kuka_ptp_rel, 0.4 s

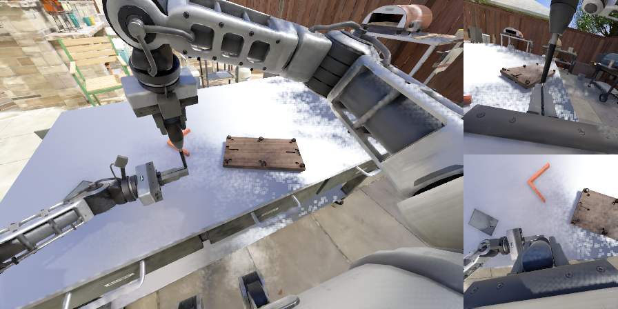R joints 98 14 -77 98 -99 98 -108, 444 15 262, 32 7 -95, 19 -98 0, 34. L joints 48 47 -77 96 -11 32 -114, 439 24 106, 17 -98 -6, -99 -17 0, 2. Torso joints 353. Base. Head -18 45. Camera 118 -25 468, 67 -21 -71, -30 -95 0

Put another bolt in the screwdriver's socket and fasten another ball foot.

R: PTP_REL {A1 -0.61, A2 0.09, A3 -0.50, A4 0.51, A5 -0.59, A6 -0.51, A7 0.38}
R: GRIP(24.2)
L: GRIP(3.8)
